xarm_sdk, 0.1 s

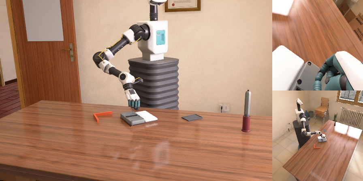R 348 -449 76, 1 0 -100, 99 -17 1, 0, tips 18 39 106, 19 51 108, 7 44 66, -10 42 58, -21 41 53. Base. Camera 1786 -1425 653, -80 55 -25, 57 82 -4
arm.set_servo_cartesian([348.4, -449.4, 75.5, 179.3, 0.0, 80.1])
arm.set_gripper_position(0)
arm.move_thumb(17.6, 38.8, 106.3)
arm.move_index(19.1, 51.5, 107.8)
arm.move_middle(6.8, 44.1, 65.8)
arm.move_ring(-9.7, 41.7, 58.2)
arm.move_little(-21.3, 40.9, 53.1)
base.move(0.0, 0.0, 0.0)

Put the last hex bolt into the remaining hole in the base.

arm.set_servo_cartesian([348.9, -448.5, 73.4, 179.3, 0.0, 80.1])
arm.move_thumb(17.6, 40.8, 106.1)
arm.move_index(20.3, 48.0, 105.7)
arm.move_middle(6.7, 44.1, 66.2)
arm.move_ring(-9.8, 41.5, 58.6)
arm.move_little(-20.7, 40.1, 54.0)
